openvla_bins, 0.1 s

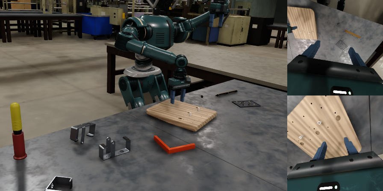R 177 25 1445, -5 94 33, -83 15 -55, 56. L 430 -422 1641, -6 94 33, 70 -20 68, 92. Base. Camera 1353, 5 -94 -33

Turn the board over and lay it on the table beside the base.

128 128 128 128 128 128 131 134 139 135 131 117 126 121 128 128 128
